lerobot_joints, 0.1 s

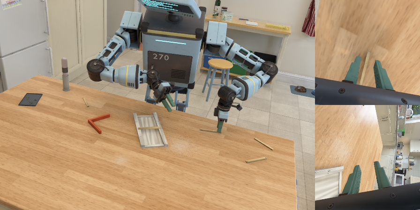R joints 84 26 -92 124 -2 -61 -25, 457 59 929, 70 59 -40, 21 37 91, 30. L joints 65 68 -67 122 64 -80 -38, 368 330 793, 0 0 -100, 100 0 0, 30. Torso joints 436. Base. Camera 1777 118 1665, -87 -9 -48, -14 99 8
{"right_j1.pos": 84.1, "right_j2.pos": 26.3, "right_j3.pos": -92.4, "right_j4.pos": 123.7, "right_j5.pos": -1.8, "right_j6.pos": -61.4, "right_j7.pos": -24.8, "right_grip.pos": 27, "left_j1.pos": 65.0, "left_j2.pos": 68.3, "left_j3.pos": -66.7, "left_j4.pos": 121.6, "left_j5.pos": 64.1, "left_j6.pos": -79.7, "left_j7.pos": -38.1, "left_grip.pos": 27, "t1.pos": 435.9, "forward.pos": 0.0, "left.pos": 0.0, "turn_left.pos": 0.0}

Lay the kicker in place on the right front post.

{"right_j1.pos": 84.2, "right_j2.pos": 26.3, "right_j3.pos": -92.4, "right_j4.pos": 123.7, "right_j5.pos": -1.8, "right_j6.pos": -61.4, "right_j7.pos": -24.8, "right_grip.pos": 27, "left_j1.pos": 64.4, "left_j2.pos": 68.0, "left_j3.pos": -66.9, "left_j4.pos": 120.9, "left_j5.pos": 63.4, "left_j6.pos": -79.0, "left_j7.pos": -38.2, "left_grip.pos": 27, "t1.pos": 435.9, "forward.pos": -0.1, "left.pos": -0.1, "turn_left.pos": 0.0}
